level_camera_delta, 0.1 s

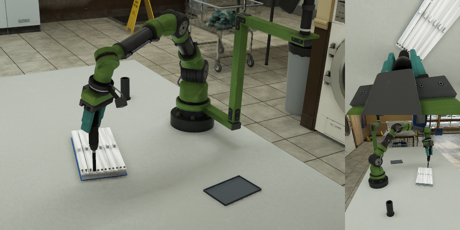R -219 599 1301, -25 96 14, 49 0 87, 36. Camera 1538, 1 40 92, 100 -3 0

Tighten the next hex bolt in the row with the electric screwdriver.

R500505501500501500464
